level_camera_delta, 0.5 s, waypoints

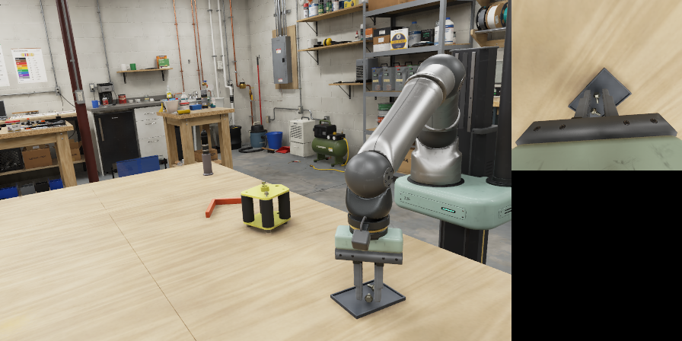R 177 400 621, 0 100 1, -95 0 31, 20. Base. Camera 426, -2 24 97, 100 7 0

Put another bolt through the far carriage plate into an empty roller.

R500509500500501500500 B500500500
